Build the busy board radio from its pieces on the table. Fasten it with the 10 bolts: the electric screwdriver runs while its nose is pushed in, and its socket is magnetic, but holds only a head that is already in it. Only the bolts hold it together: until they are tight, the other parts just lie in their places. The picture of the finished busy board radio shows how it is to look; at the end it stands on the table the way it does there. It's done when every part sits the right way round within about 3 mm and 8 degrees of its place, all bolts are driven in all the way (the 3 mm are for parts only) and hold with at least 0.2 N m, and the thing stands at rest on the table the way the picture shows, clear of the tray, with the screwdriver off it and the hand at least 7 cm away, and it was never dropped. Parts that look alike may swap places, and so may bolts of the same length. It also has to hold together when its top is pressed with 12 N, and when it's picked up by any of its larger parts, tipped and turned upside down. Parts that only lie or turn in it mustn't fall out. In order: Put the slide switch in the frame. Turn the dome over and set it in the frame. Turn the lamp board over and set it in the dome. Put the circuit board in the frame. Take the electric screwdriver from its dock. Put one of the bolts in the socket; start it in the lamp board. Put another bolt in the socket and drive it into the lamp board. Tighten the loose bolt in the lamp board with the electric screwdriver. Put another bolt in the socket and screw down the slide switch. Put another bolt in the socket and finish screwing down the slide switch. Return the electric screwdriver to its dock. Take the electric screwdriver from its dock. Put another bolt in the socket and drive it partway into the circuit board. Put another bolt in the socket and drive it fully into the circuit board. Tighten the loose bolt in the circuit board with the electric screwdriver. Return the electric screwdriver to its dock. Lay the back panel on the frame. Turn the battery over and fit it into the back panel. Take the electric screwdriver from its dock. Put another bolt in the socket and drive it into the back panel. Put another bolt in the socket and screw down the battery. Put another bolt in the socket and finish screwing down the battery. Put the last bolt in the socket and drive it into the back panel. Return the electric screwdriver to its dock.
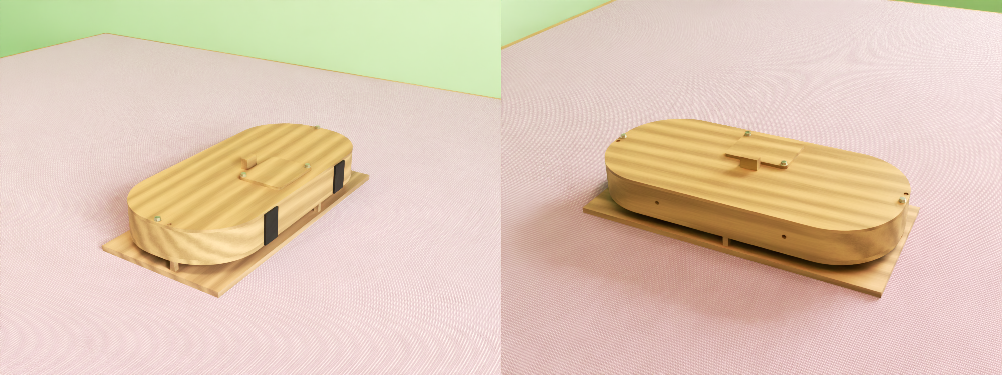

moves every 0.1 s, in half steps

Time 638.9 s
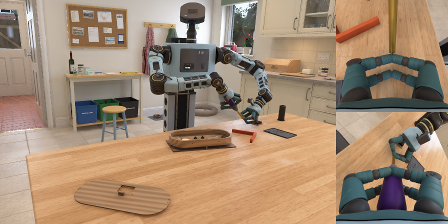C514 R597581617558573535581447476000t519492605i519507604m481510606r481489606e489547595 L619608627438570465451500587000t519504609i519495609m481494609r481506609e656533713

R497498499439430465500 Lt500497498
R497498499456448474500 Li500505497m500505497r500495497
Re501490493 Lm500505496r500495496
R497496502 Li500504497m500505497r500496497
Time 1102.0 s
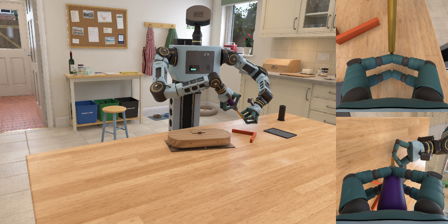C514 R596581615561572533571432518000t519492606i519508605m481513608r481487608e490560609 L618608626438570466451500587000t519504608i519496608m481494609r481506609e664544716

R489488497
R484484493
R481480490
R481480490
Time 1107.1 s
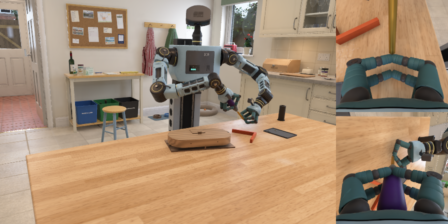C514 R596582616561572533571432518000t519492605i519508605m481513608r481487608e490561610 L618608626438570466451500587000t519504609i519495609m481495609r481506609e664544716

L499498503t500494495i500509493
Li500509492m500510492r500490492
Li500510492
Lt500493494i500510491m500511491r500489491
Li500511491
Li500511490m500512490r500488490
R498498501 Lt500492494i500512490
Lt500492493i500512489m500513489r500487489
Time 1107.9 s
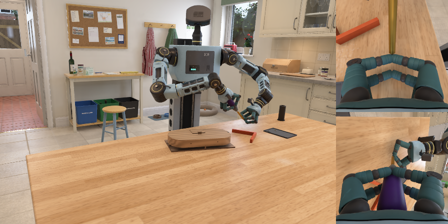C514 R596582616561572533570431518000t519492605i519508605m481513608r481487608e490561610 L618608626438570466451500587000t519504609i519496609m481495609r481505608e664544716

R501498502 Li500513489
Lt500491492i500513488m500514488r500486488
hold
L497500502t500494495i500509493m500509493r500491493
Lt500499499i500502499m500501499r500499499
Lt500502500i500498500m500498500r500502500
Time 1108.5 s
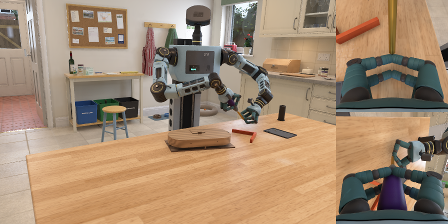C514 R597582616561572533571432518000t519492605i519508605m481513608r481487608e490561610 L618608626438570466451500587000t519504609i519496609m481495609r481505609e664544716

Lt500504500i500496500m500496500r500504500
Lt500508500i500492500m500494500r500507500
Li500491500
L498498501m500496500r500504500
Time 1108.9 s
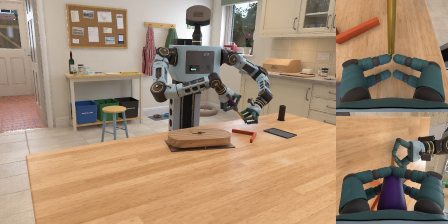C514 R597582616561572533571432518000t519492605i519508605m481513608r481487608e491561610 L618608626438570466451500587003t519510609i519491609m481490609r481510609e664544716

Li500497500
hold
Lm500499500
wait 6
R496496500
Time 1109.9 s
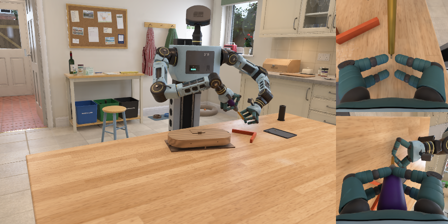C514 R597582616561572533571432518000t519492605i519508605m481513608r481487608e490561610 L618608626438570466451500587010t519513609i519486609m481487609r481513609e664544716

R493494499
R489490497
R484486495
R483482494
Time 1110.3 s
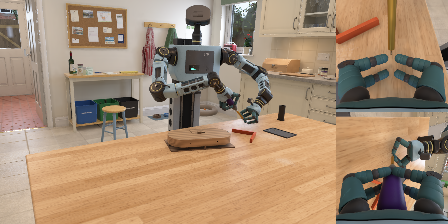C514 R595580615561572533571432518000t519492605i519508605m481513608r481487608e489560609 L618608626438570466451500587010t519513609i519486609m481487609r481513609e664544716

R483482494
R486484496
R489488497
hold
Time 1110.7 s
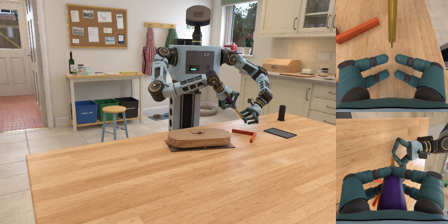C514 R593578614561572533571432518000t519492605i519508605m481513608r481487608e488559609 L618608626438570466451500587010t519513609i519486609m481487609r481513609e664544716

hold
hold
hold
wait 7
R496496500 L498498501
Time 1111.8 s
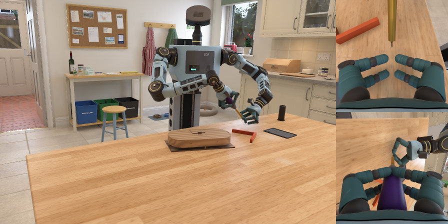C514 R593578614561572533571432518000t519492605i519508605m481513608r481487608e488559609 L618608626438570466451500587010t519513609i519486609m481487609r481513609e664544716

R492488498500502504500 L504494503499502498500
R487474493499504507500 L511488503497504495500m500501499r500499499
R481452483499508514500 L523484501493514488500t500498499i500503499m500504498r500497498
R474432474499510519500 L536482494487526477500t500496498i500506497m500506496r500494496
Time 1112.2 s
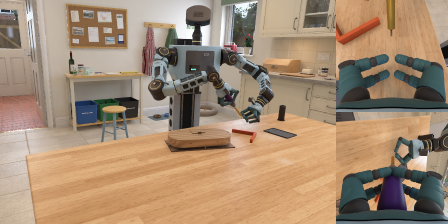C514 R591573612558575531575436516000t519492605i519508605m481513608r481487608e488557607 L621606626439572467456504590009t519512608i519487608m481489608r481511608e664542716

R466410460500514528500 L548486482482542464500t500495497i500508495m500508495r500492495
R460400449500518532500 L558488472476556454500t500501501i500500501m500498501r500502501
R454402434496520534500 L564494462474570446500m500496503r500504503
R445416427496520534500 L565496457474580441500
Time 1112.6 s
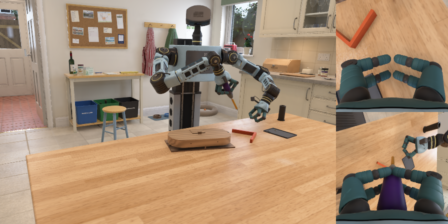C514 R584558603547585525586450509000t519492605i519508605m481513608r481487608e491547600 L632605621450583475492524597005t519511608i519490608m481490608r481510608e665543711

R436440419495522535500 L566498454477586442500
R426464413495522535500 L562496451479590443500
R421484404495524535500i500491492e475436480 L564496450486592446500
R416494400492524534500e464430481 L564496450489594449500
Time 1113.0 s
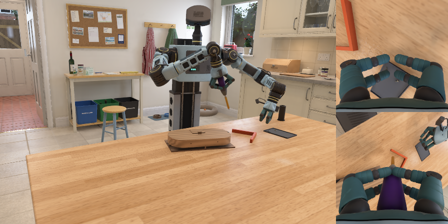C514 R574552590533593518594467499000t519492605i519508605m481513608r481487608e490536595 L642605614466593485544530585007t519512609i519488609m481488609r481512609e664548699

R415496398491524533500e461422483 L568496453496596452500
R414498399488524532500 L567498456500596454500
R418508404488524532500e477444492 L558506460503590460500
R426522409488524532500e486456496 L546514463506578467500
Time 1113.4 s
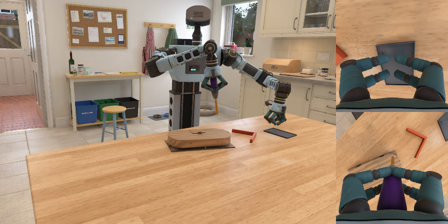C514 R558553570514599508598487485000t519492605i519508605m481513608r481487608e484525593 L655606605489599498591511541008t519512609i519488609m481488609r481512609e662548685

R433538418489524529500 L534520471506558474500
R445546430487522526500 L523522480504540482500
R456552447488518520500 L513520490501522490500
R467548461490512515500 L503518498
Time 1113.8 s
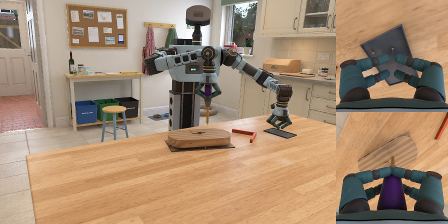C514 R549560558502600502597499474000t519492605i519508605m481513608r481487608e483522593 L659609602498600503598502519008t519512609i519488609m481488609r481512609e660548678

R479536480
R488524491496504505500
hold
hold
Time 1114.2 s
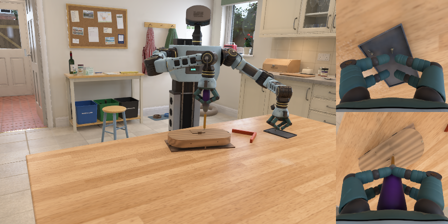C514 R546566555498600500596502471000t519492605i519508605m481513608r481487608e483523593 L659611602499600503598501518008t519512609i519488609m481488609r481512609e660549678

hold
hold
hold
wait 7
R498498505
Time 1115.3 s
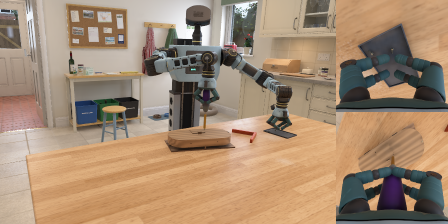C514 R547566555498600499596502471000t519492605i519508605m481513608r481487608e483523593 L659611602499600503598501519008t519512609i519488609m481488609r481512609e660549678

R500500509
R500504512
R501506513
R499508510
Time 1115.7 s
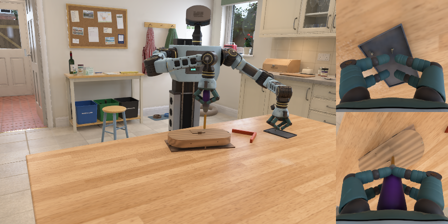C514 R547567556498600499596502471000t519492605i519508605m481513608r481487608e482524593 L659611602499600503598501519008t519512609i519488609m481488609r481512609e660549678

R499508507
R499506503
R499504503
R499502503
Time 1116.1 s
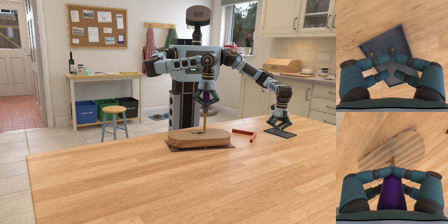C514 R547568557498600499596502471000t519492605i519508605m481513608r481487608e482525593 L659611602499600503598501519008t519512609i519488609m481488609r481512609e660549678

R499502503
hold
hold
hold
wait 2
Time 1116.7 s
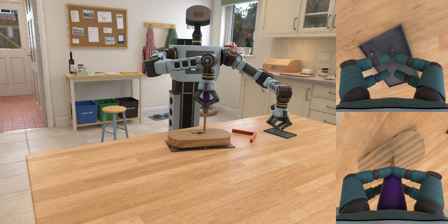C514 R547569557498600499596502471000t519492605i519508605m481513608r481487608e482525593 L659611602499600503598501519008t519512609i519488609m481488609r481512609e660549678

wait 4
R498498501
R498494501
R499494498
hold
hold
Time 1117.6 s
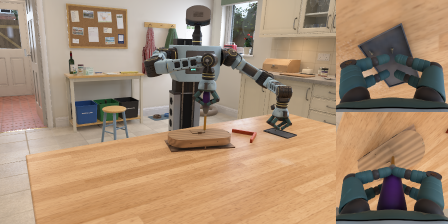C514 R547568557498600499596502471000t519492605i519508605m481513608r481487608e483525593 L659611602499600503598501518008t519512609i519488609m481488609r481512609e660549678

R499498503
R499500503
R497502504
hold
hold
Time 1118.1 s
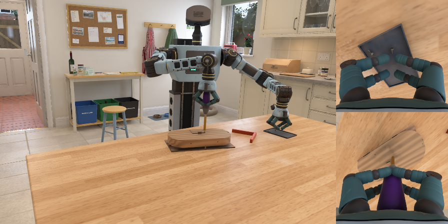C514 R547569557498600499596502471000t519492605i519508605m481513608r481487608e482525593 L659611602499600503598501519008t519512609i519488609m481488609r481512609e660549678

R498498501
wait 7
R498498501
hold
R499500503
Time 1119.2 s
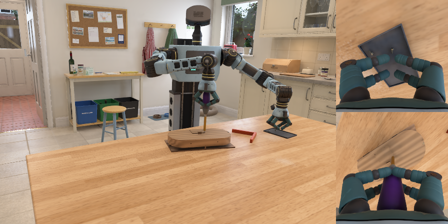C514 R547569557498600499596502471000t519492605i519508605m481513608r481487608e483525593 L659611602499600503598501519008t519512609i519488609m481488609r481512609e660549678

hold
R497498504
hold
hold
hold
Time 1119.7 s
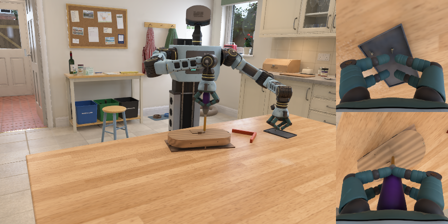C514 R547569557498600499596502471000t519492605i519508605m481513608r481487608e482525593 L659611602499600503598501519008t519512609i519488609m481488609r481512609e660549678

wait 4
R499498503
R499500503
R499502503
R498502501
R498500497
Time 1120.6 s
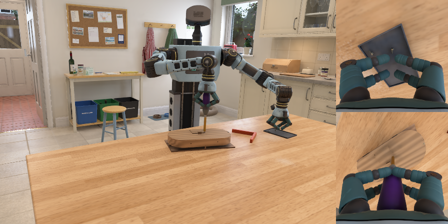C514 R547570557498600499596502471000t519492605i519508605m481513608r481487608e482526594 L659611602499600503598501519008t519512609i519488609m481488609r481512609e660549678

hold
hold
R498498501
R500498504
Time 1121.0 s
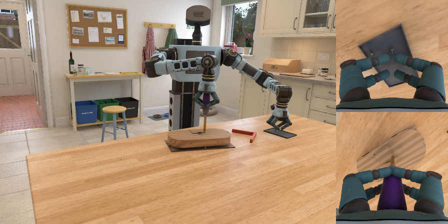C514 R547570556498600500596502471000t519492605i519507605m481513608r481487608e483526593 L659611602499600503598501519008t519512609i519488609m481488609r481512609e660549678

R501498506
R500498509 L498498501
hold
R499498507
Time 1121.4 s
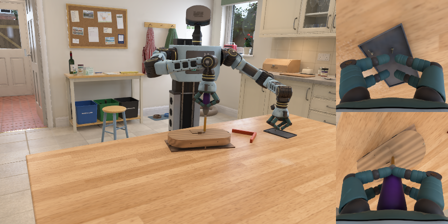C514 R547570557497600499596502471000t519492605i519508605m481513608r481487608e483526593 L659611602499600503598501519008t519512609i519488609m481488609r481512609e660549678

R499498503
R498498501
R499498498
R502498499
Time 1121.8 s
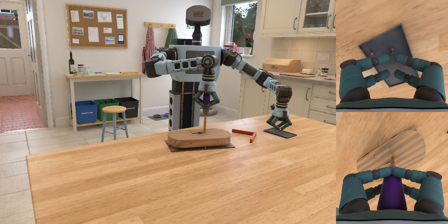C514 R547570557497600499596502471000t519492605i519508605m481513608r481487608e483526593 L659610602499600503598501519008t519512609i519488609m481488609r481512609e660549678

hold
R503498501
R499500503
R497500502
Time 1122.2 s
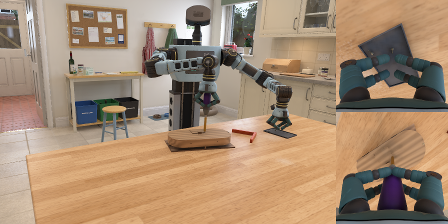C514 R548570557497600499596503471000t519492605i519508605m481513608r481487608e483526593 L659610602499600503598501519008t519512609i519488609m481488609r481512609e660549678

R493500504
R491498505
R491498505
R495500503
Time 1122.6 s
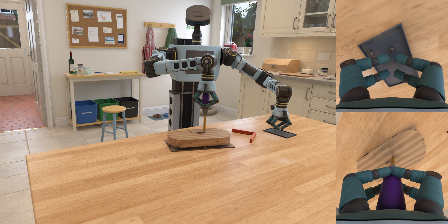C514 R547570557498600499596502471000t519492605i519507605m481513608r481487608e482526594 L659611602498600503598501519008t519512609i519488609m481488609r481512609e660549678

R498500501
R503500501
hold
R503500501
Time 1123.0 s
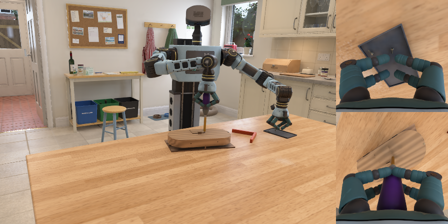C514 R547570557498600499596502471000t519492605i519507605m481513608r481487608e482526594 L659610602499600503598501519008t519512609i519488609m481488609r481512609e660549678

R501502502
hold
hold
hold
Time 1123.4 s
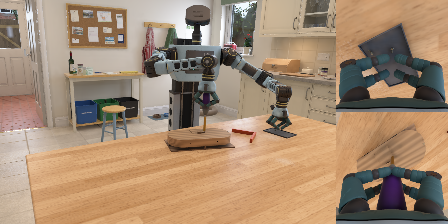C514 R547570557497600499596502471000t519492605i519507605m481513608r481487608e483526593 L659610602499600503598501518008t519512609i519488609m481488609r481512609e660549678

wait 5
R498504501
hold
R498506501
hold
hold
R498506501
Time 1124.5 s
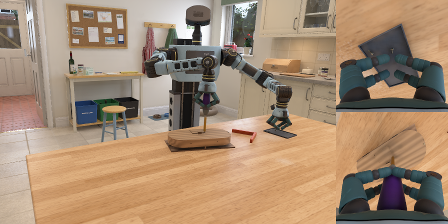C514 R547571557497600499596502471000t519492605i519507605m481513608r481487608e483526593 L659610602499600503598501519008t519512609i519488609m481488609r481512609e660549677

hold
hold
hold
R499506503
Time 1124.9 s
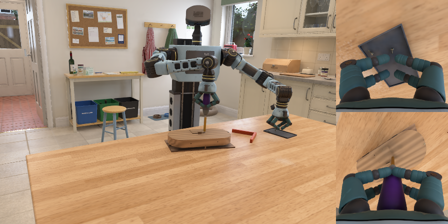C514 R547571557497600499596502471000t519492605i519507605m481513608r481487608e483526594 L659610602499600503598501519008t519512609i519488609m481488609r481512609e660549677

hold
hold
R498506501
hold
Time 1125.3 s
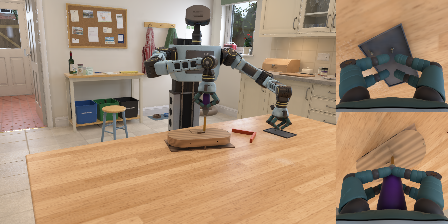C514 R547571557497600499596502471000t519492605i519507605m481513608r481487608e483526594 L659610602499600503598501519008t519512609i519488609m481488609r481512609e660549677

hold
hold
R498506501
hold
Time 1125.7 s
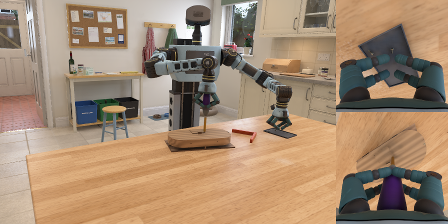C514 R547571557497600499596502471000t519492605i519507605m481513608r481487608e483526594 L659610602499600503598501519008t519512609i519488609m481488609r481512609e660549677

hold
hold
hold
hold
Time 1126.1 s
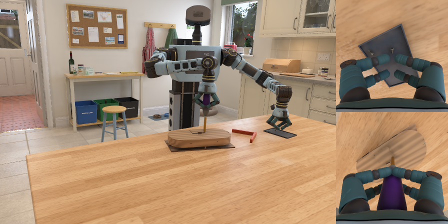C514 R547571557497600499596502471000t519492605i519507605m481513608r481487608e483526594 L659610602499600503598501519008t519512609i519488609m481488609r481512609e660549677

hold
hold
hold
R498506501
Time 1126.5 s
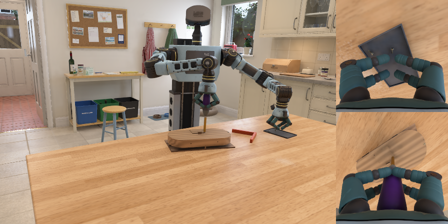C514 R547571557497600499596502471000t519492605i519507605m481513608r481487608e483526594 L659610602499600503598501519008t519512609i519488609m481488609r481512609e660549677

hold
hold
hold
R499506503
